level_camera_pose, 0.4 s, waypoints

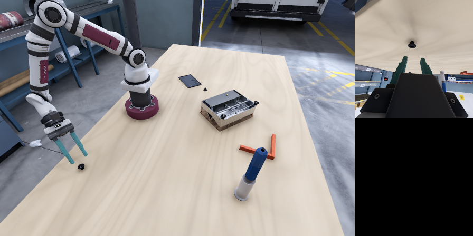R -360 528 385, 50 71 -50, 71 -1 70, 36. Camera 591, 0 66 75, 100 0 0
R410632346550571450571499570036

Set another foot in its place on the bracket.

R407635345547572449574500567036
